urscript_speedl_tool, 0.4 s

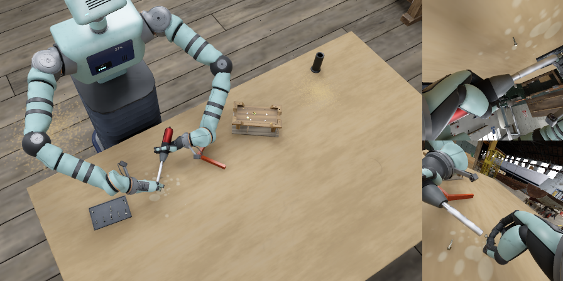R -209 1435 658, 24 92 32, 96 -18 -20, 0, tips 16 34 90, 16 45 91, 5 38 53. L -218 1390 796, -86 -35 -37, 46 -85 -27, 0, tips 12 -34 101, 17 -40 102, 4 -37 101. Base. Camera 1492, 0 86 52, 100 0 0

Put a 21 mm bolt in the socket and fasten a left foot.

speedl(in_tool([0.013, -0.004, 0.004, 0.00, 0.00, 0.00]), a=5) # right
rq_move(255) # right
set_thumb([0.000, 0.000, 0.000]) # right
set_index([0.000, 0.000, 0.000]) # right
set_middle([0.000, 0.000, 0.000]) # right
speedl(in_tool([0.000, 0.000, 0.000, 0.00, 0.00, 0.00]), a=5) # left
rq_move(255) # left
set_thumb([0.000, 0.000, 0.000]) # left
set_index([0.000, 0.000, 0.000]) # left
set_middle([0.000, 0.000, 0.000]) # left
set_base([0.000, 0.000, 0.000])
